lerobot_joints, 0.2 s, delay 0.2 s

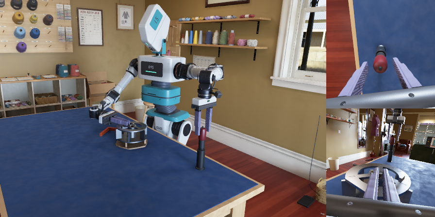R joints 42 8 -44 54 -60 74 -92, 480 112 125, -21 97 -8, 98 21 -4, 11. L joints 107 67 -108 52 96 -92 66, 462 624 198, -1 0 -100, 99 -13 -1, 66. Torso joints 348. Base. Camera 1505 1232 622, -75 -61 -26, -64 77 3
{"right_j1.pos": 42.1, "right_j2.pos": 8.1, "right_j3.pos": -44.0, "right_j4.pos": 53.9, "right_j5.pos": -60.3, "right_j6.pos": 73.5, "right_j7.pos": -92.4, "right_grip.pos": 8, "left_j1.pos": 106.7, "left_j2.pos": 67.4, "left_j3.pos": -108.0, "left_j4.pos": 51.9, "left_j5.pos": 96.3, "left_j6.pos": -92.3, "left_j7.pos": 66.4, "left_grip.pos": 51, "t1.pos": 347.8, "forward.pos": 0.0, "left.pos": 0.0, "turn_left.pos": 0.0}

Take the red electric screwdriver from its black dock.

{"right_j1.pos": 42.5, "right_j2.pos": 10.9, "right_j3.pos": -44.2, "right_j4.pos": 59.6, "right_j5.pos": -60.6, "right_j6.pos": 72.5, "right_j7.pos": -87.7, "right_grip.pos": 20, "left_j1.pos": 101.9, "left_j2.pos": 68.0, "left_j3.pos": -107.5, "left_j4.pos": 52.5, "left_j5.pos": 97.4, "left_j6.pos": -87.7, "left_j7.pos": 66.5, "left_grip.pos": 51, "t1.pos": 347.9, "forward.pos": 0.0, "left.pos": 0.0, "turn_left.pos": 0.0}
